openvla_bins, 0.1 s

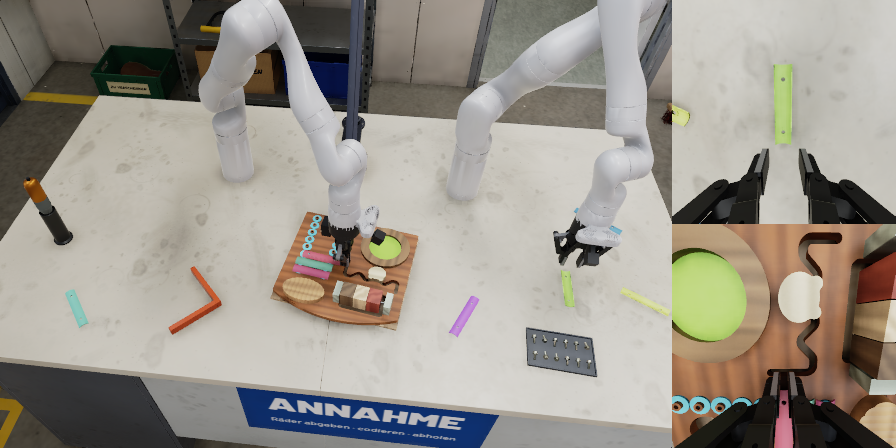R 23 81 1328, 2 67 74, -28 71 -64, 8. L 579 83 1309, 0 66 75, -98 -13 12, 33. Camera 1103, 0 -66 -75

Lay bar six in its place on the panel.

125 128 128 128 128 128 27 128 128 128 128 128 128 97
